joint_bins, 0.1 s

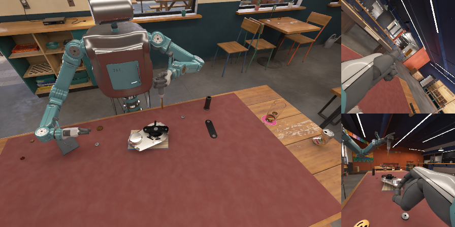R joints 19 38 -6 69 117 -91 -55, 394 -264 103, -35 73 -58, 62 65 45, 0, tips 18 41 106, 19 53 108, 7 45 63. L joints 40 56 -31 128 67 -21 96, 473 100 430, 3 -100 5, -100 -3 3, 0, tips 65 -95 79, 22 -42 76, 5 -41 75. Torso joints 313. Base. Camera 1103 17 850, -67 21 -71, 29 96 1

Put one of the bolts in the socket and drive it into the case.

124 124 130 131 131 135 139 0 128 128 128 128 128 128 128 128 128 129 111 128 132 108 113 139 0 128 128 128 128 128 128 128 128 128 128 128 128 128
